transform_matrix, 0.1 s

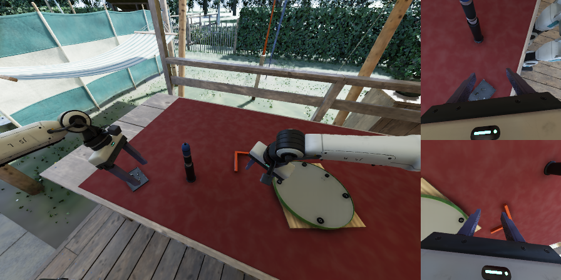R 490 -145 114, 31 6 -95, 55 80 24, 60. L 438 313 132, 2 -39 -92, -98 -18 6, 90. Base. Camera 152 8 602, 72 7 -69, 9 -100 0
right matrix: -0.776 0.546 0.315 0.490 0.591 0.804 0.064 -0.145 -0.218 0.236 -0.947 0.114; gripper: 0.060
left matrix: 0.185 -0.983 0.018 0.438 -0.903 -0.177 -0.391 0.313 0.387 0.056 -0.920 0.132; gripper: 0.090
base: 0.000 0.000 0.000

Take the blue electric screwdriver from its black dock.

right matrix: -0.893 0.266 0.363 0.484 0.332 0.934 0.131 -0.110 -0.304 0.238 -0.923 0.122
left matrix: 0.227 -0.974 -0.007 0.454 -0.968 -0.225 -0.115 0.364 0.110 0.033 -0.993 0.118
